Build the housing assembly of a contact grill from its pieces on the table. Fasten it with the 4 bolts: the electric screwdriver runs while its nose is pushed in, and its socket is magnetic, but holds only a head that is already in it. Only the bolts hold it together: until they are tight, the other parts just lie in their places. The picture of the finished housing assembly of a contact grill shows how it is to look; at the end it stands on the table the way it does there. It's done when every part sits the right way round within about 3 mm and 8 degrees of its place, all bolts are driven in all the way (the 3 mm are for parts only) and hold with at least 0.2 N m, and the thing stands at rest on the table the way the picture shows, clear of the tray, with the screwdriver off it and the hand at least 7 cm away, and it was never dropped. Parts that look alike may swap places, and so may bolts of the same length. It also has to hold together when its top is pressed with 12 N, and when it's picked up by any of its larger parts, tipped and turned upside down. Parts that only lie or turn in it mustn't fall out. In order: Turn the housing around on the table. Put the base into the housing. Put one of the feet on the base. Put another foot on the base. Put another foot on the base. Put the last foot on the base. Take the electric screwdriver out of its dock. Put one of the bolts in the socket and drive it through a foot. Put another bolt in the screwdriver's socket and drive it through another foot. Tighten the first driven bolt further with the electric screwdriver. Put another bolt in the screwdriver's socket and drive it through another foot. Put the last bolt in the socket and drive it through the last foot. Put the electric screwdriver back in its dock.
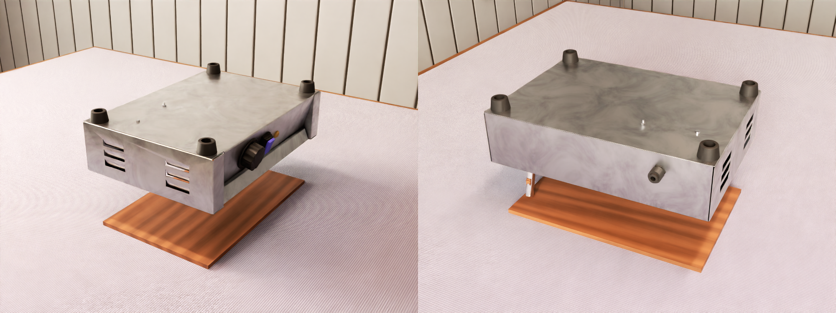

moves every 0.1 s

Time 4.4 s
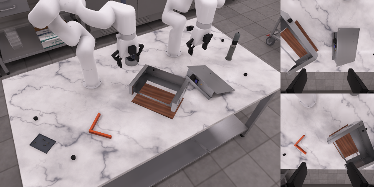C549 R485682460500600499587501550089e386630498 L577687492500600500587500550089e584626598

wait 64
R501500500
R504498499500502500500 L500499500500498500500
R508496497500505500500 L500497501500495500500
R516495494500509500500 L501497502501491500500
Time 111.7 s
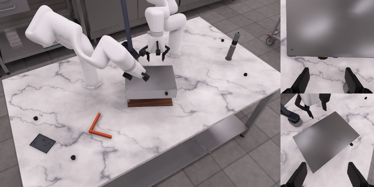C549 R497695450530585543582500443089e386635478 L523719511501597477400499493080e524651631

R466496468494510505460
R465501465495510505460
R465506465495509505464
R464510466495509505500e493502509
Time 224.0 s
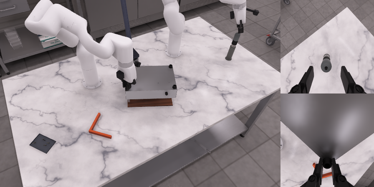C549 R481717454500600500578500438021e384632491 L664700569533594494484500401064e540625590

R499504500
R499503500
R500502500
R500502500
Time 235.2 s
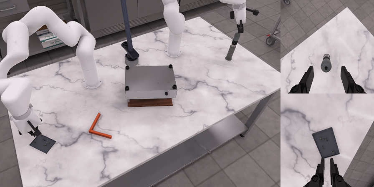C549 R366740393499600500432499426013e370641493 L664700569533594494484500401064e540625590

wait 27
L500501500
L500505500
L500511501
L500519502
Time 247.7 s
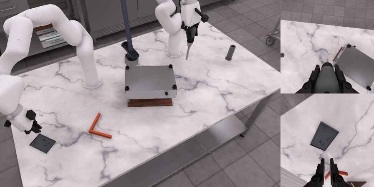C549 R372735394527596502494499600013e383633487 L565664495520594473419501442036e519639608

R502518500499519498500 L460492470500509500500e507490487
R501519500499518498500 L459493470499509500500
R500518500499518498500 L460494472499509501500
R502518499499518498500 L456496471500509501500
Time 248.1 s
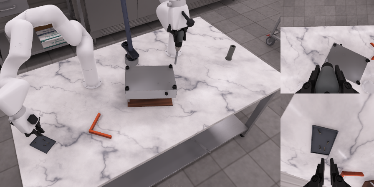C549 R372743394530595494522500598013e382634487 L547661482516594471411500454036e523635603

R504517499499518498500 L458497471500509500500
R502516499499517498500 L459499471500510500500e508491478
R501515500499516498500 L461498472499510500500
R500511500499512499500 L469499477499509500500
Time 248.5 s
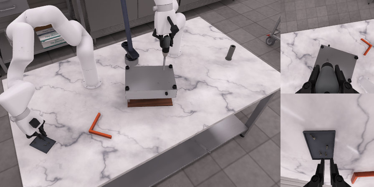C549 R373750394530594485545500589013e381635487 L530661469512594469406501467036e527631593

R501508500499508499500 L477500482499507501500
R500504500 L485501488500505501500
R500502500500501500500 L491500493500504500500
L496499497
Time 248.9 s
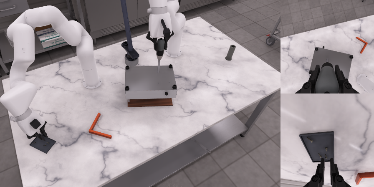C549 R373751394529594483549500587013e380635487 L524662465509594469404500473036e530629588

hold
hold
hold
L500499500
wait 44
R500502500500501500500
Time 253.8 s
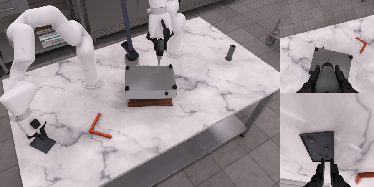C549 R373751394529594483549500587013e380635487 L524662465509594468404500473036e530629588

R500504500500503500500
R499506500
R498505500
R499505500
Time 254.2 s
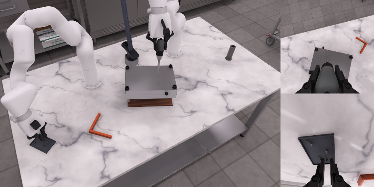C549 R373753394529594483552500586013e379636486 L524662465509594468404500473036e530629588

R500504499
R500505499
R498505499
R500506500
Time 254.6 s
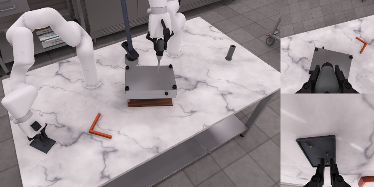C549 R373756393529594483551500586013e378637485 L524662465509594468404500473036e530629588

R499505500
R500504500
hold
R500501500
hold
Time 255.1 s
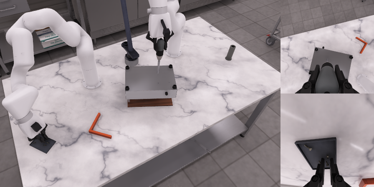C549 R372757393529594482551500586013e377638485 L524662465509594468404500473036e530629588

R500502501
hold
R500502500
R500502500
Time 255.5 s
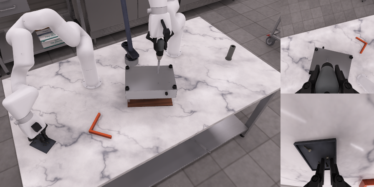C549 R372758394529594483551500586013e377638484 L524662465509594468404500473036e530629588

hold
R500502500
hold
R500500500
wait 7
R501500500
hold
hold
R501500500
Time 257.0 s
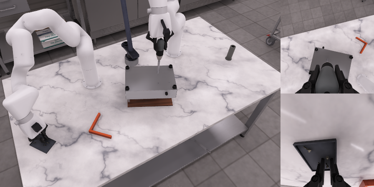C549 R372758393529594482551500586013e377638484 L524662465509594468404500473036e530629588

R501500500
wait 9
R500501500
R500502500
R500502500500500500487
hold
hold
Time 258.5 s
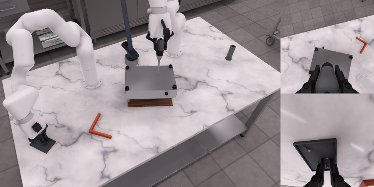C549 R373758393529594483551500586013e377638484 L524662465509594468404500473036e530629588

hold
R500501500
hold
hold
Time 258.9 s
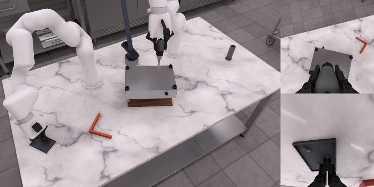C549 R373758393529594483551500586002e377638484 L524662465509594468404500473036e530629588

hold
hold
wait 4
Re491505505
hold
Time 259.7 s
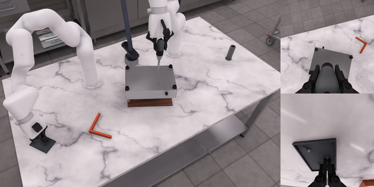C549 R373758393529594483551500586002e375639485 L524662465509594468404500473036e530629588

hold
hold
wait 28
R501500500500499500500
R502499500501497501500
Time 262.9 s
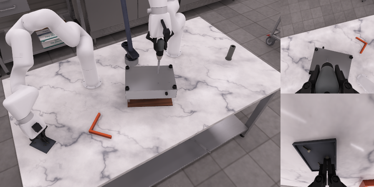C549 R373758394529594483551500586002e375639486 L524662465509594468404500473036e530629588

R504496500501493502500
R505493499502489503500
R507491500502486503500
R510491502503484504500
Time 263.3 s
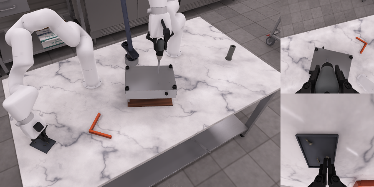C549 R375756394527596489538500593002e376638485 L524662465509594468404500473036e530629588

R512491502503483504500
R513491501502483503500
R514492501502482503500
R514491501502483503500
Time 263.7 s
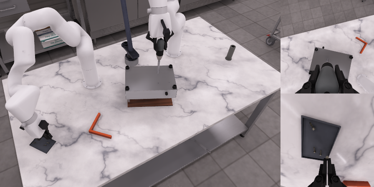C549 R380752395524597499513498599002e379637484 L524662465509594468404500473036e530629588

R516491500501483503500
R516492500500483502500
R519493500500482502500
R519492500500481502500
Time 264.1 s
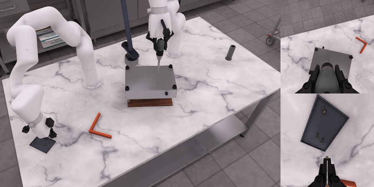C549 R387749395519598505487498599002e382635483 L524662465509594468404500473036e530629588

R520493500500481501500
R520493500499482501500
R521493500498482501500e509495500
R521492500498482501500
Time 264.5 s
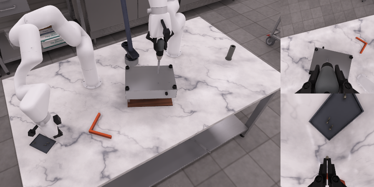C549 R396746395515599508459499591002e385634483 L524662465509594468404500473036e530629588

R520492501497483500500
R521491501497483499500
R522492501496483499500
R522493502496482499500
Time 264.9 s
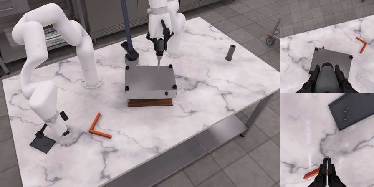C549 R405742395514599507437503578002e387632484 L524662465509594468404500473036e530629588

R520493502495483498500
R520493502495483498500
R521492502494483498500
R521492503494483497500
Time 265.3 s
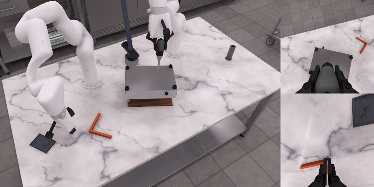C549 R414739396515599503419510558002e388631487 L524662465509594468404500473036e530629588

R522492503494484497500
R523492504494484497500
R523492503493484496500
R522493503493484495500
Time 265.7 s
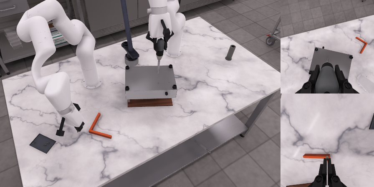C549 R424735398519598498408519535002e385631491 L524662465509594468404500473036e530629588

R524492504493484495500
R525491505492485495500
R524492505491485495500
R522492504491485494500
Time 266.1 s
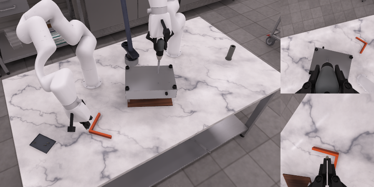C549 R434732400527596491405528510002e379634495 L524662465509594468404500473036e530629588

R524492506491485494500
R525492507491485494500
R526492507491486493500
R525491507490486493500
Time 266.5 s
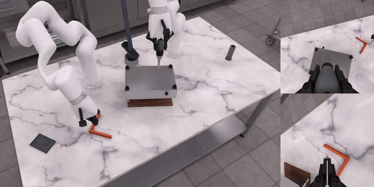C549 R444729402537592487407536488002e372638497 L524662465509594468404500473036e530629588

R525491507490487493500e482516502
R527491508490487493500
R526492509491487493500
R526492512490487493500
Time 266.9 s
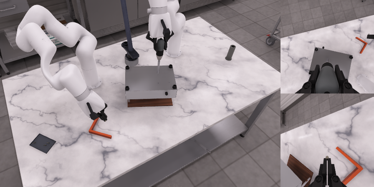C549 R455725406549585483416541464002e366644497 L524662465509594468404500473036e530629588

R525492513489488492500
R526493514489488492500
R528492515489487493500
R529491517489487493500
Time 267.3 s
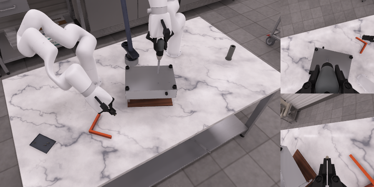C549 R468721412563575480432542440002e361650496 L524662465509594468404500473036e530629588

R528491518489488493500
R526493517489488493500e491515490
R527493519489487493500
R528492522488487493500
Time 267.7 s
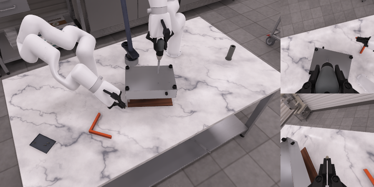C549 R479717421574565482449537422002e357656492 L524662465509594468404500473036e530629588

R527492524488488494500
R527492526488488495500
R528493528488488496500
R529494529488488497500
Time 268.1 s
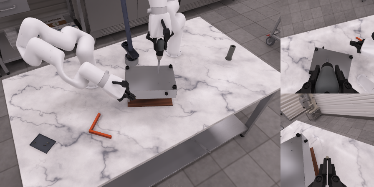C549 R491714432582556485467525409002e359656487 L524662465509594468404500473036e530629588

R530496533489487497500
R530496535489486498500
R528498536490486499500
R528498538491486500500
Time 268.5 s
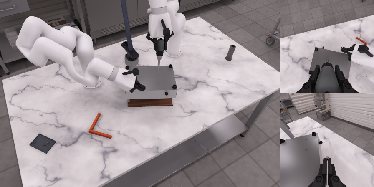C549 R504712447585552494487510401002e367649478 L524662465509594468404500473036e530629588

R528500536493486499500
R529502534494485499500
R526503526496487498500
R522503520498489498500
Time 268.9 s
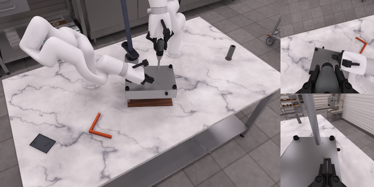C549 R515713461586550508508501400002e379644468 L524662465509594468404500473036e530629588

R516504513499492498500
R509503507499495499500
R504502503
R501501501500499500500
